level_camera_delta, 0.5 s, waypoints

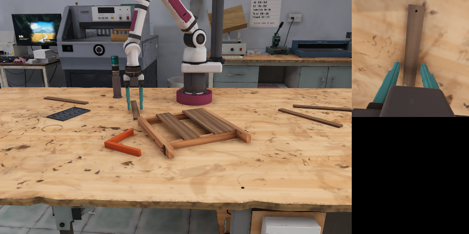R -175 364 1186, 0 100 -1, -98 0 -19, 40. Camera 384, 0 33 94, 100 1 0

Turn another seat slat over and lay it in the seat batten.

R487504572501500500500
